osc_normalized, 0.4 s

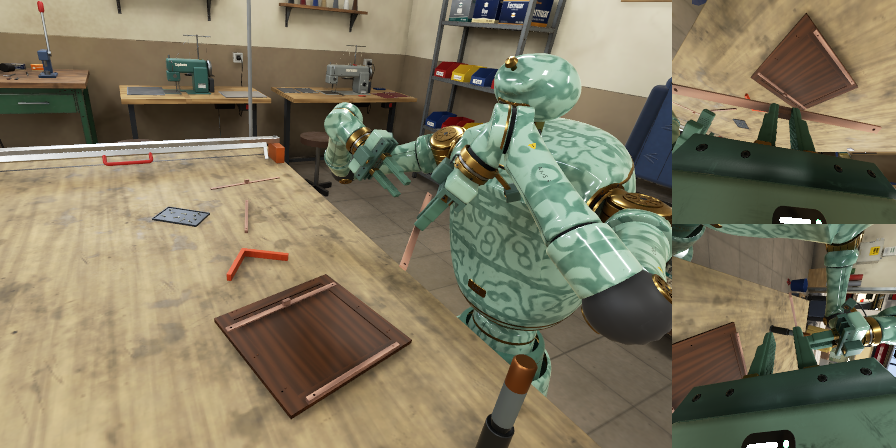R 392 -85 296, -25 85 -46, -30 38 87, 26. L 435 56 289, 30 -38 -87, 72 69 -6, 17. Base. Camera 898 559 598, -43 -78 -45, -89 45 8

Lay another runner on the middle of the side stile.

[0.000, 0.000, 0.000, 0.000, 0.000, 0.000, 0.53, 0.087, -0.028, -0.090, 0.038, 0.038, 0.280, 0.99, 0.000, 0.000, 0.000]
